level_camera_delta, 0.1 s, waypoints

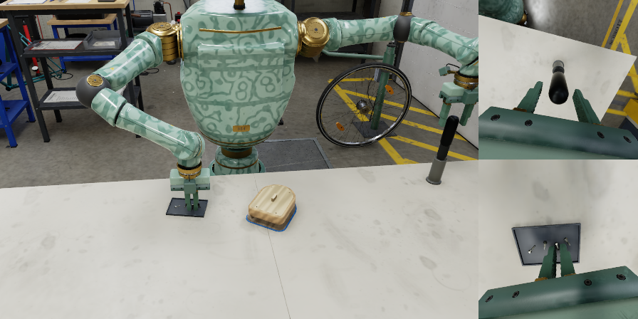R -138 739 921, 0 100 0, 100 0 6, 9. L 655 534 1077, 0 100 1, 99 0 11, 58. Camera 756, 0 53 85, 100 0 0

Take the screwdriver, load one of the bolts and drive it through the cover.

R500502501500499500491 L500518499499500501500
